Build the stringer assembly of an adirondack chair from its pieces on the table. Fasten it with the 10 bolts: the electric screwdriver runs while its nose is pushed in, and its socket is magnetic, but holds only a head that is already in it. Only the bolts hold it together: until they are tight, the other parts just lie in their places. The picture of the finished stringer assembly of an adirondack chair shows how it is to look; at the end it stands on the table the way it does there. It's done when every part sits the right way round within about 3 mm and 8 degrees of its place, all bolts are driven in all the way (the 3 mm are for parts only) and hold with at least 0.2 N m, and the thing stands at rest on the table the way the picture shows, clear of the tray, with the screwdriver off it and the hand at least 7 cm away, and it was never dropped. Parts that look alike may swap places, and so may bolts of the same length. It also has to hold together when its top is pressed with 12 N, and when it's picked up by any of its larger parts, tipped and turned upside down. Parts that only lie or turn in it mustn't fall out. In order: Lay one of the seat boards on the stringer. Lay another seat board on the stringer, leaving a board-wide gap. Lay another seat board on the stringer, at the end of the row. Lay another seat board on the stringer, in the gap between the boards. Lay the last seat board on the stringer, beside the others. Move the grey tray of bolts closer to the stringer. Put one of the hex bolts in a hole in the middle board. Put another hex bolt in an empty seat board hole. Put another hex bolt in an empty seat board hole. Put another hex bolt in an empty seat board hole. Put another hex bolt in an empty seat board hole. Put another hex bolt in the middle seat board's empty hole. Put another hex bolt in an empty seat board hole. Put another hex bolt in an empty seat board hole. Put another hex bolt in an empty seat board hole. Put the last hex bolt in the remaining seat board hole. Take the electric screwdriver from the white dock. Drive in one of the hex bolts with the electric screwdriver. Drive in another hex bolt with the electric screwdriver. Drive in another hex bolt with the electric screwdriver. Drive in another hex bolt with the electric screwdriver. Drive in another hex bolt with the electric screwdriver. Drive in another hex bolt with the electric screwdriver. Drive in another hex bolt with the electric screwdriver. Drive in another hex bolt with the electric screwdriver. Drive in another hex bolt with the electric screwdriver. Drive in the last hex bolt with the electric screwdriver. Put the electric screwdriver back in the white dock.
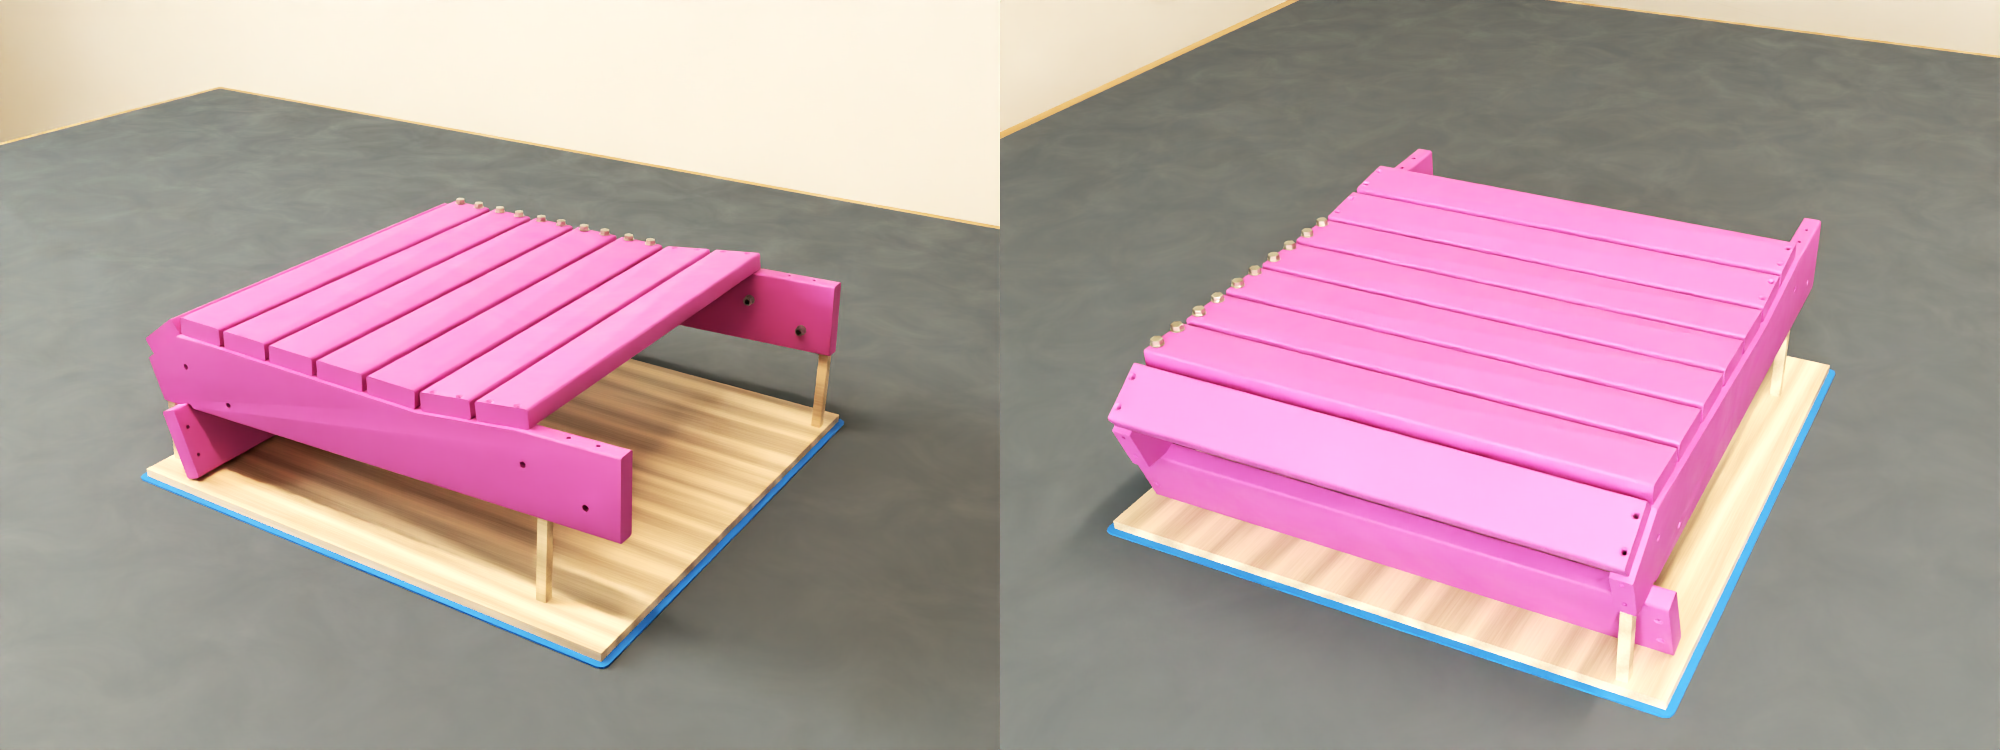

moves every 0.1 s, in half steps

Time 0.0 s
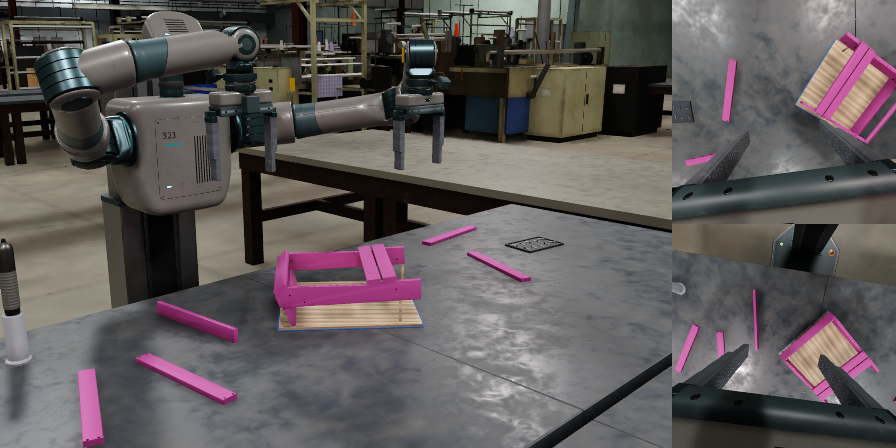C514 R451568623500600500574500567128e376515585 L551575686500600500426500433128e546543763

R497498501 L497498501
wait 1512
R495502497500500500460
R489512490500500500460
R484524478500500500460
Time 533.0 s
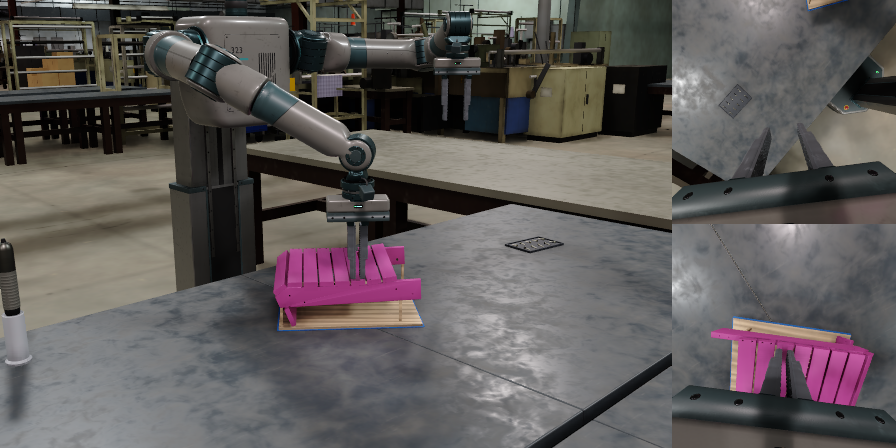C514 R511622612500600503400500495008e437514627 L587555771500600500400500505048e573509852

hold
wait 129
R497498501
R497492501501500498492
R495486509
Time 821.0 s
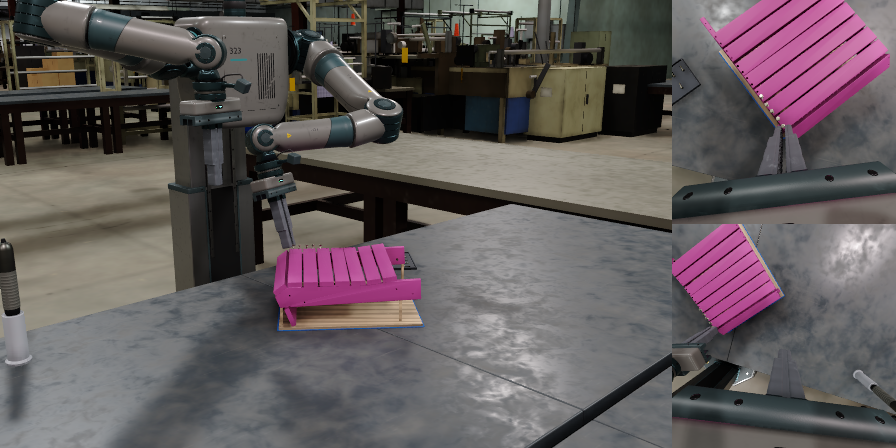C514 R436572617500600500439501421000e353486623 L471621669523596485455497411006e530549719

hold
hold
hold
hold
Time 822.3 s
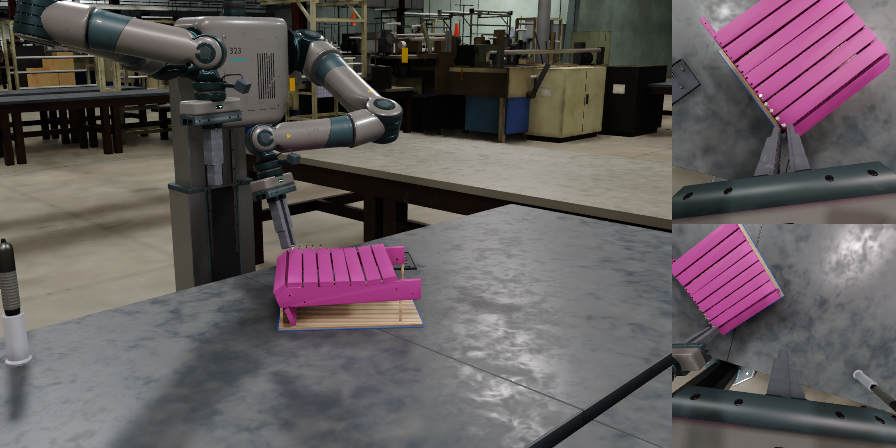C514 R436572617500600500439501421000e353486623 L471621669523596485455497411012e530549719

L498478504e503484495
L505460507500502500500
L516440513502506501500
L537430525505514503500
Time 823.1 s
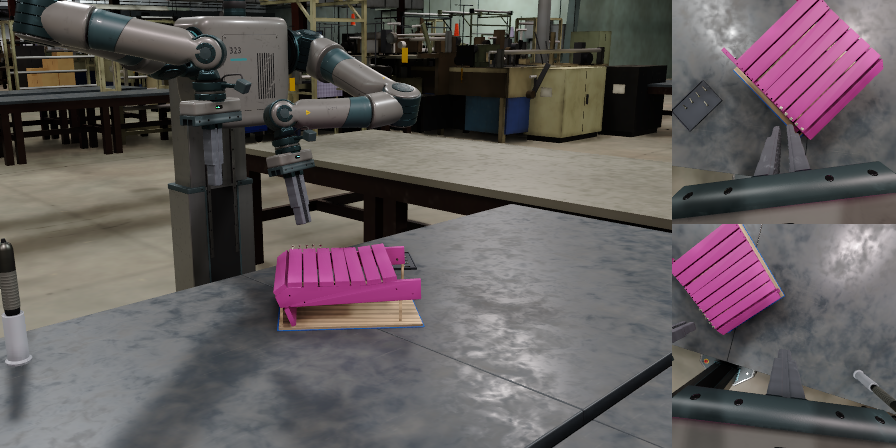C514 R436572617500600500439501421000e353486623 L482607676519597486443500418012e544539725

L619460587515538505500
L619468587515538505500e614450611
L618478586512538506500
L619486585512536506500
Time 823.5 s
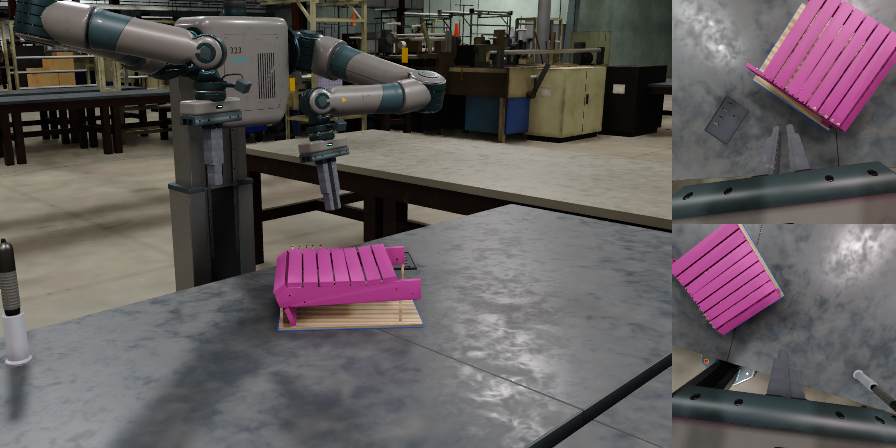C514 R437572617500600500439501421000e353486623 L500601689514599490427503431012e562531741

L618492586512534506500
L619494589511534505500
L619494589510532507500e574462643
L620496590508530506500
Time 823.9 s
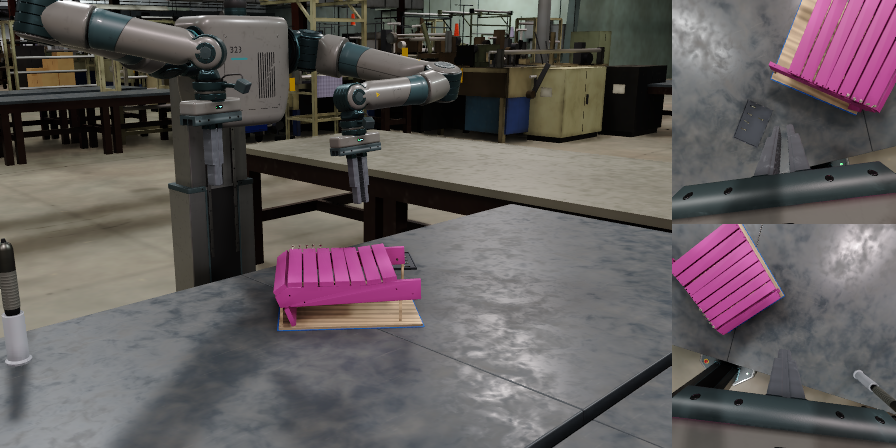C514 R436572617500600500439501421000e353486623 L518601702509599493416504446012e576526762

L621498593508530506500
L620502590508528506500
L621508588508526506500
L621512588506524505500e523476641
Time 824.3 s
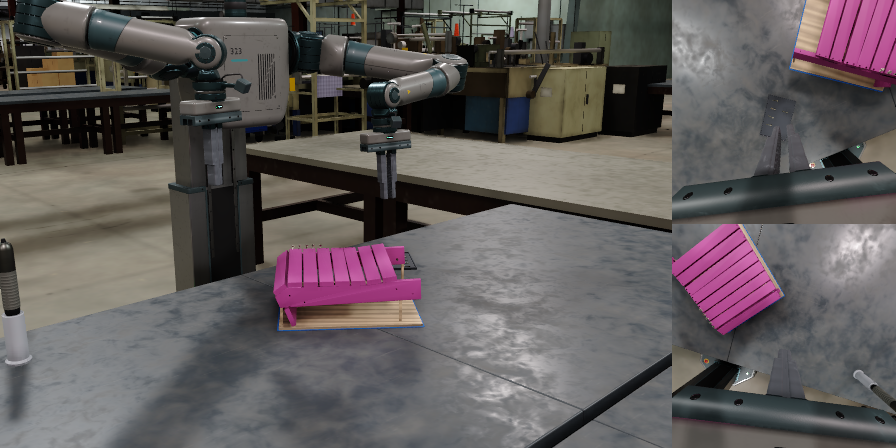C514 R436572617500600500439501421000e353487623 L537601715504600497409503460012e583522786

L625514590504522504500
L624512592504522504500
L620510595504518504500
L614506589504516502500
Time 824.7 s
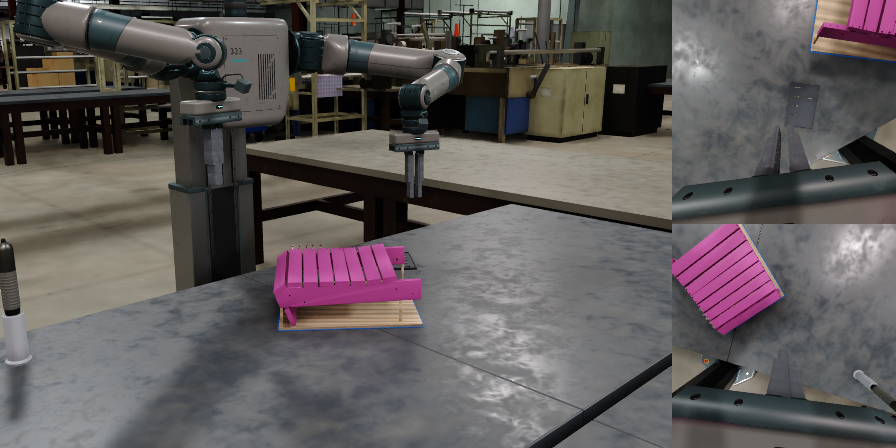C514 R437572617500600500439501421000e353487623 L556603729501600499404501471012e585518808

L605506580502512501500e492482599
L591506568502508501500
L578504559
L559504548
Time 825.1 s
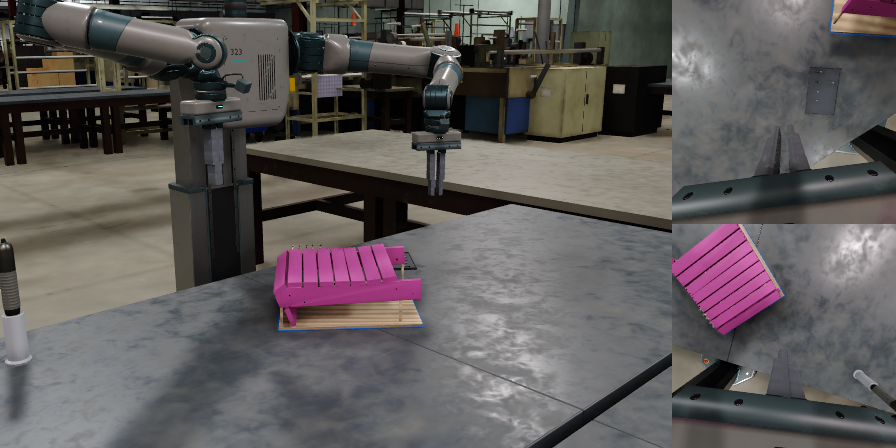C514 R437572618500600500439500421000e353487623 L571604740500600500403500476012e583516822

L546502537500502500500
L528500525
L515500514
hold
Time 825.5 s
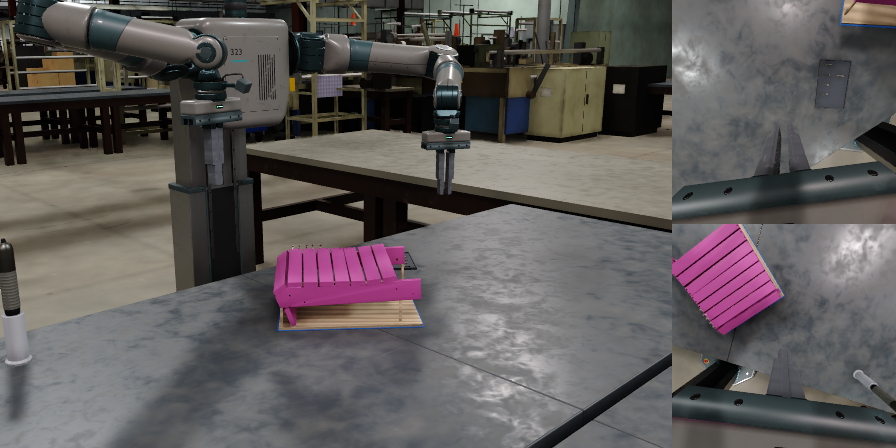C514 R437572618500600500439500421000e353487623 L577605745500600500403499477012e582516827

hold
L499498502
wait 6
R504500504501498498500
R514504512504494497500
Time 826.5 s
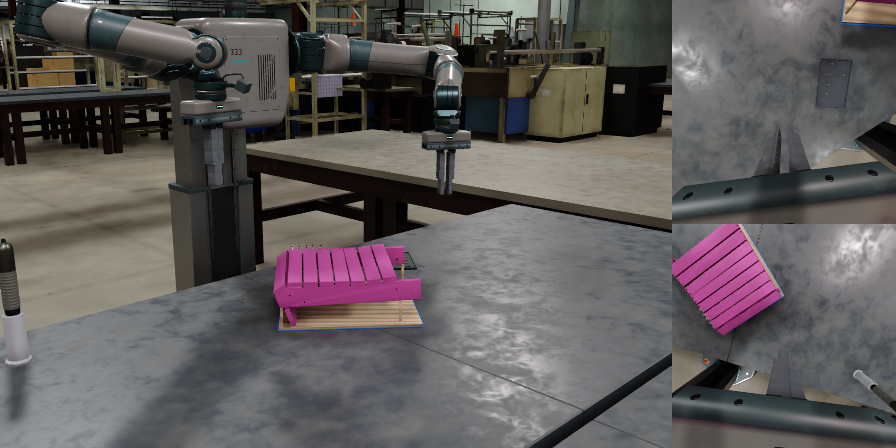C514 R437572618500600500439501421000e353487623 L577605745500600500403500477012e582516828

R528510521506488492500
R544516533510482489500
R560522546514476485500e536506487
R576526559516470481500
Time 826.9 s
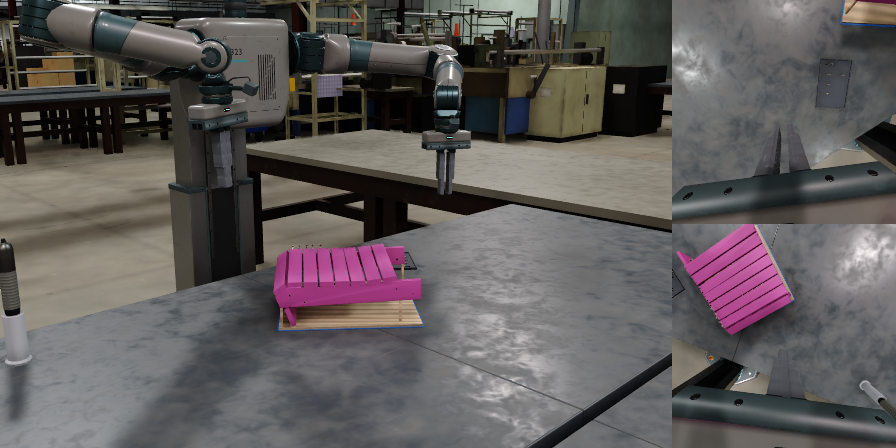C514 R442574621505600505446507416000e356488622 L577605745500600500403500477012e582516827

R590530570521466477500e555510481
R602532585523462471500e562516480
R617534597525460463500e569522479
R627532612528458458500e575530480
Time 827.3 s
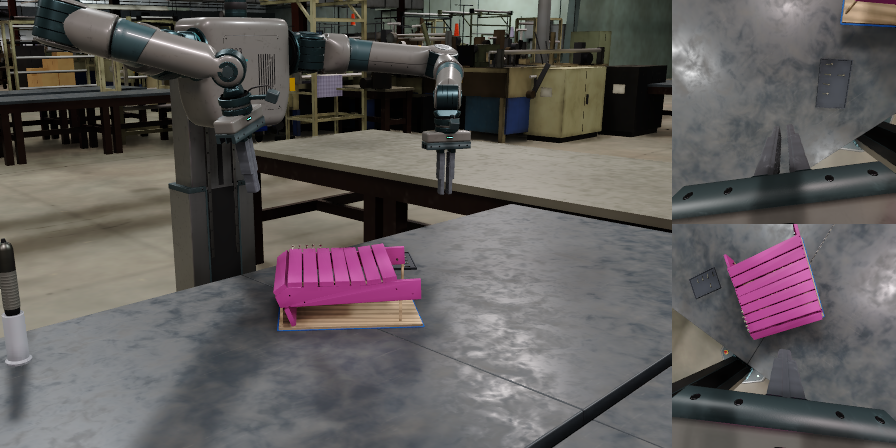C514 R457579633515597518464522409000e365489619 L577605745500600500403500477012e582515827

R638530621528458454500e581540481
R644528631529458447500e588548482
R652522638529460443500e594558483
R656516644527464438500e597566486
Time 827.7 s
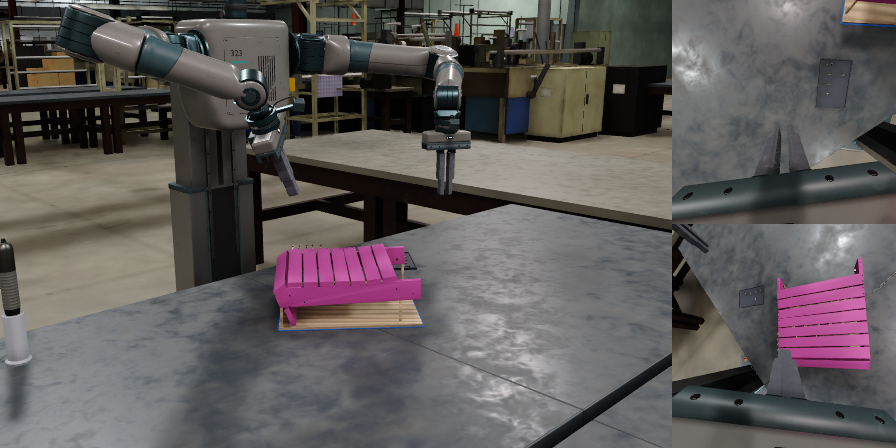C514 R479584652532587537493541409000e378495616 L577605745500600500403500477012e582516828

R659512646526470435500e601576491 Le501498494
R660508644524476431500e601586495
R659502639520484429500e603596501
R656502630517492430500e601604509
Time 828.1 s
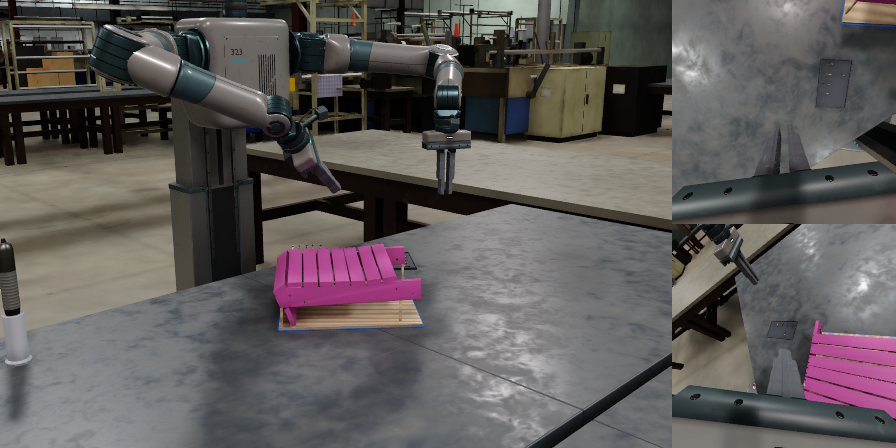C514 R503586673551567554522550416000e394506615 L577605745500600500403500477012e582515827

R650504621515502431500e599614517
R644504609508510435500
R635512595504518439500
R626518584498526445500e587632542
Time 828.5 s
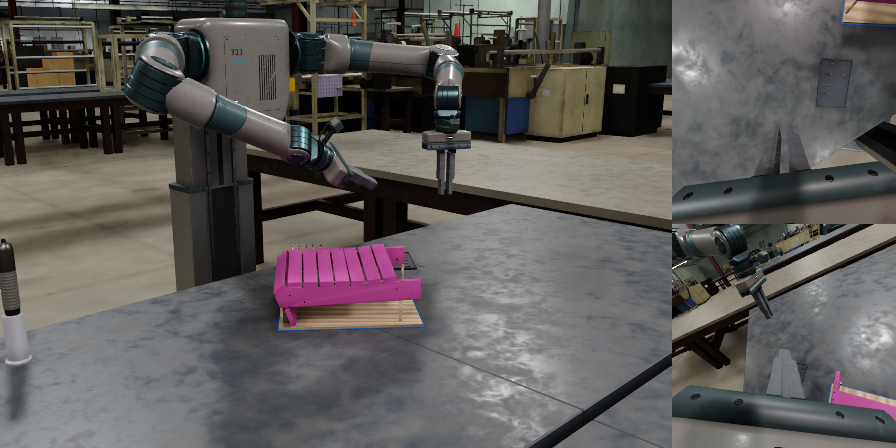C514 R526587691570543556537545419000e409522618 L577605745500600500403500477012e582515828

R613526573494532454500e579634551
R599538561489536463500
R584550551485540472500e568628566
R569562546482540482500e562626572
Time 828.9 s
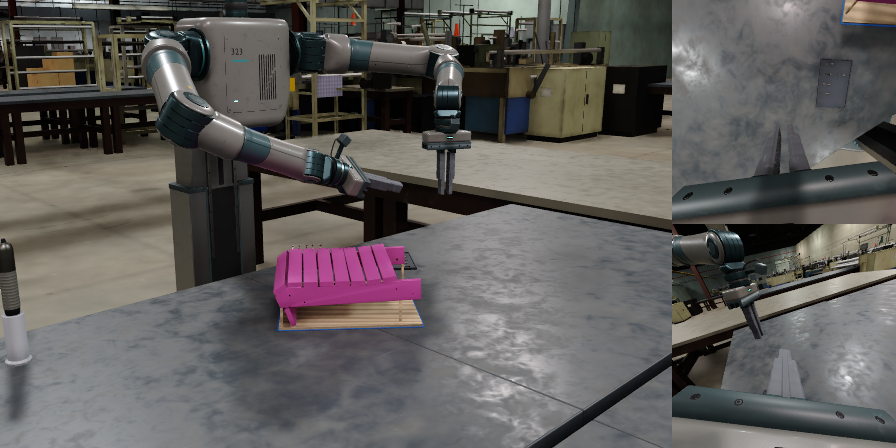C514 R542592701586528542532534412000e422540626 L577605745500600500403500477012e582515828

R554570543480540490500e556624575
R538576540478538500500e550614579
R523580539475536505500e545604579
R510582539474534511500e538594580
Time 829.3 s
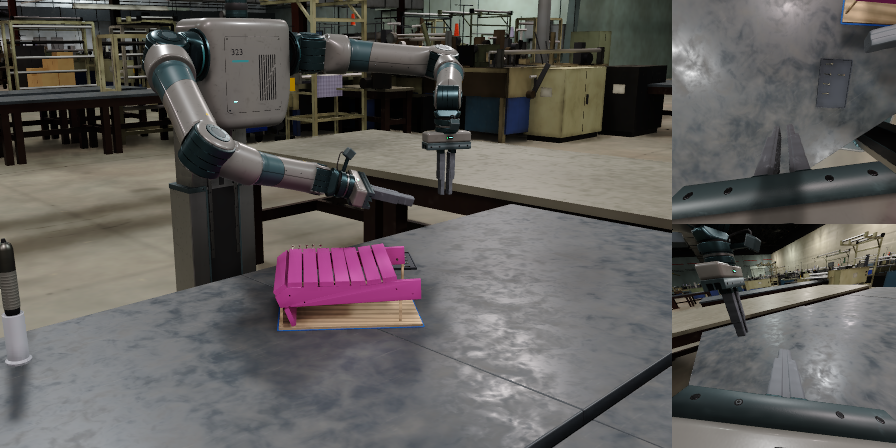C514 R550603708593529521515523404000e429558637 L577605745500600500403500477012e582515827

R499580538477530515500e534586578
R492576538477524520500e529576575
R486572537478520520500e526566569
R480564535480516521500e522556563
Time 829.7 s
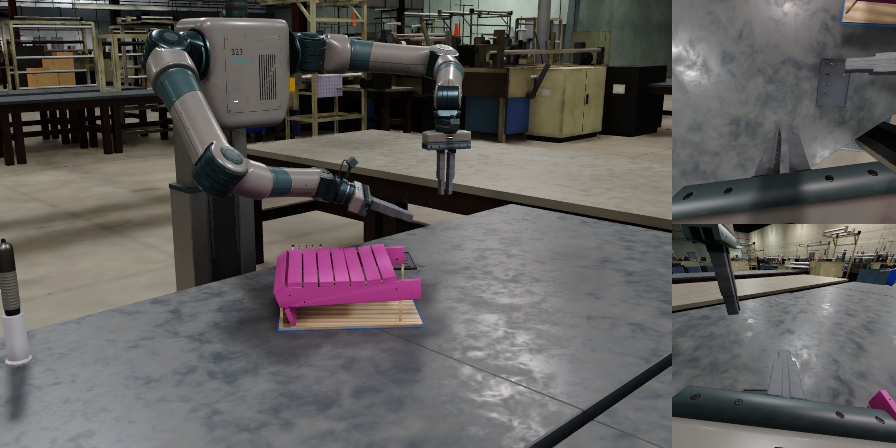C514 R550615714592538504499511401000e434570648 L577605745500600500403500477012e582515827

R477556531483512520500e518546554
R479544528486510518500
R481536524490508515500e512528538
R485524517492506512500
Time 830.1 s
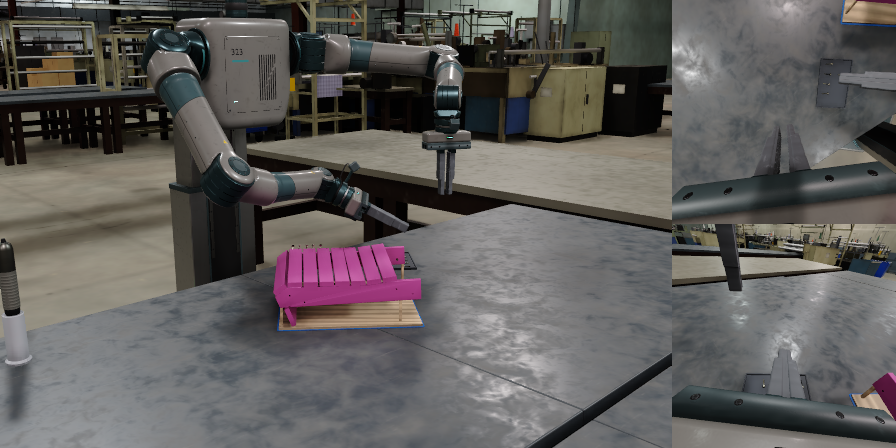C514 R547623718588547495493503400000e436576656 L577605745500600500403500477012e582515827

R487516512
hold
hold
hold
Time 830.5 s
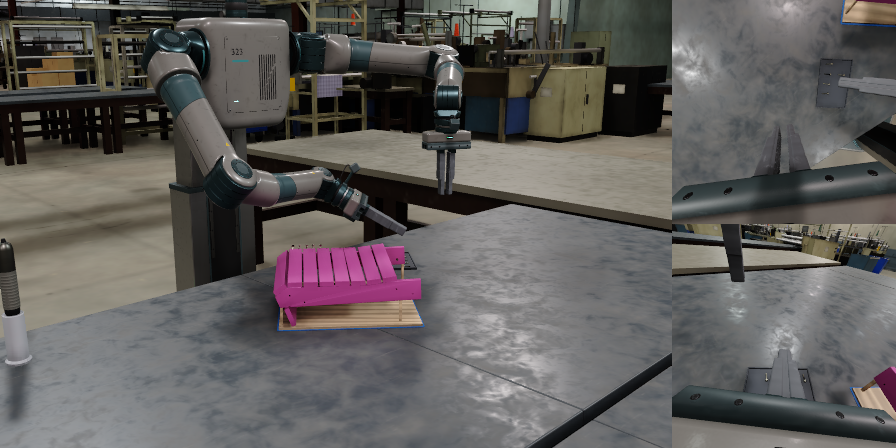C514 R546626719586550493491500400000e437578658 L577605745500600500403500477012e582515827

hold
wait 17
R497498501500500500515
R497508501
R497522501500498500500
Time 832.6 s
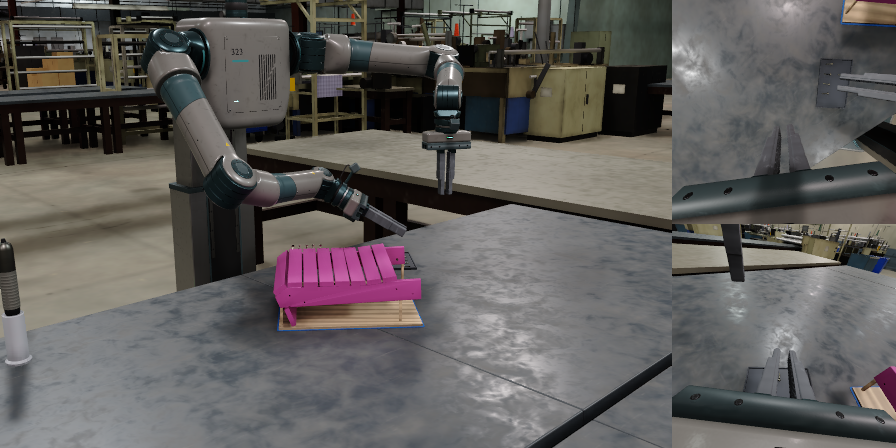C514 R546626719586550493491500400015e437578658 L577605745500600500403500477012e582515827

R498540499
R499556497
R498562499
R498560499
